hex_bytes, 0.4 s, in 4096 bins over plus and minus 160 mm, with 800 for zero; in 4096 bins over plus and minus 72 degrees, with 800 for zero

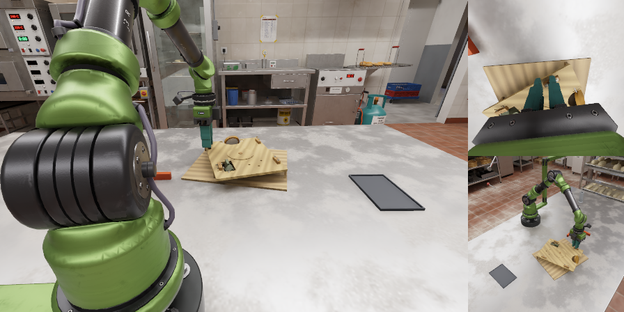R -89 256 650, 0 100 1, 11 -1 99, 16. Camera 314, -1 43 90, 100 1 0

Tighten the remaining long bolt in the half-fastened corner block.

7F97DA7FB8087FC4BBDD7
